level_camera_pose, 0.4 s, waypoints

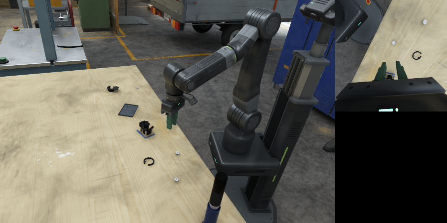R 55 598 835, 1 100 0, -53 0 -85, 27. Base. Camera 1488, 3 54 84, 100 -6 0
R514649459501600500447500415027 B500500500

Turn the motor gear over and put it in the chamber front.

R504654496501600500416500445027
